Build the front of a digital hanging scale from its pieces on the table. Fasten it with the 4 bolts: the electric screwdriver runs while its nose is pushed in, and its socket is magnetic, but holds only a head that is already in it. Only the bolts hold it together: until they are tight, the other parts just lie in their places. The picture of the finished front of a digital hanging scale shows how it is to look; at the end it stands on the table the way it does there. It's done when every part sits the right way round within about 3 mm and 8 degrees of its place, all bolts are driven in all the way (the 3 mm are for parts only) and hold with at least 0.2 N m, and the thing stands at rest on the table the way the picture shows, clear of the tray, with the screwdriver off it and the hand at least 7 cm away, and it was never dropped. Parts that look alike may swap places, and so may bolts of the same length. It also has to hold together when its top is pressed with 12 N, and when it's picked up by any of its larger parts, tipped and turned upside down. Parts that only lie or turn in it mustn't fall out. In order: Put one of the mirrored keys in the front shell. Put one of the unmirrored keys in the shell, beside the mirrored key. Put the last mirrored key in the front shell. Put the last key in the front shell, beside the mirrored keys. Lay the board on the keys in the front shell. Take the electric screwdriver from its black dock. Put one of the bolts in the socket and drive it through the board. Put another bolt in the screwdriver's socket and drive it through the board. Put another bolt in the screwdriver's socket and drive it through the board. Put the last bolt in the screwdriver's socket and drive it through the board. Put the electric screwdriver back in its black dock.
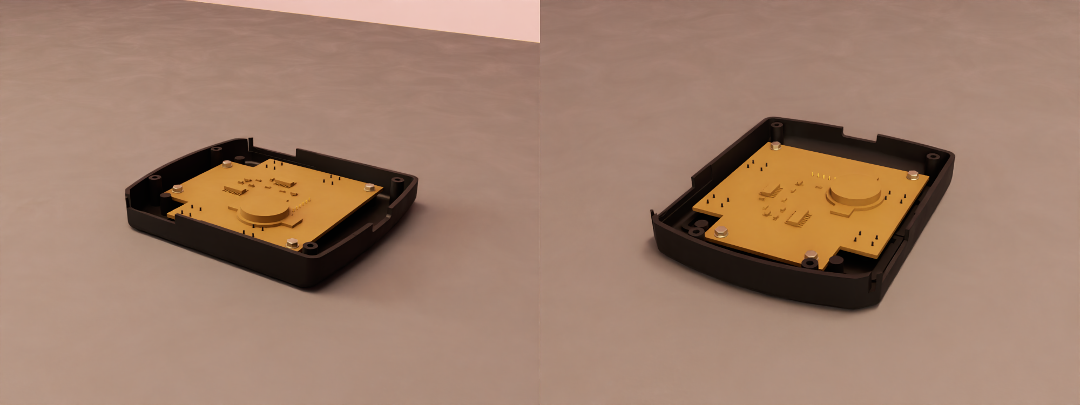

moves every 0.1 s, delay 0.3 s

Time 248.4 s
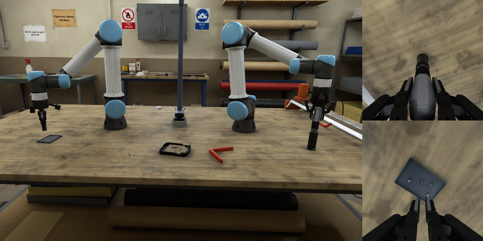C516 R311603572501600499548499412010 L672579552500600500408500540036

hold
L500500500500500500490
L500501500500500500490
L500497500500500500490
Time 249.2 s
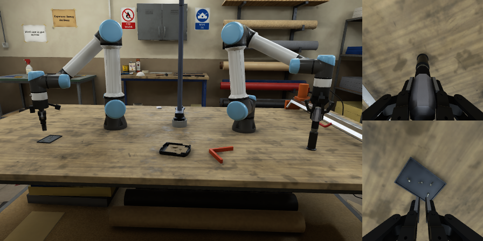C516 R311603572501600499548499412010 L672578552500600500408500540032

L501465500
L501466500
L501467500
L500470500
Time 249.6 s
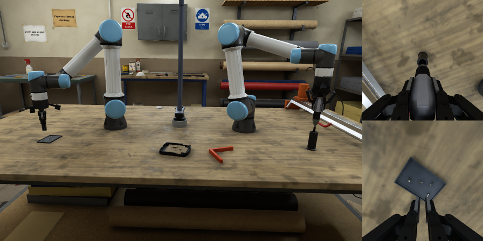C516 R311603572501600499548499412010 L672565552500600500408500540032

L500477500
L501485500
L501493500
hold
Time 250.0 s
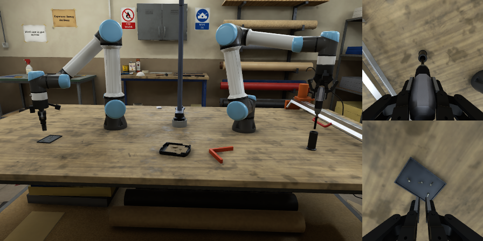C516 R311603572501600499548499412010 L672551552500600500408500540032

hold
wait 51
R500500500500502500500 L498499500
R500500502501508500500 L487499501500504500500
R501501504502516500500 L474500502500509500500
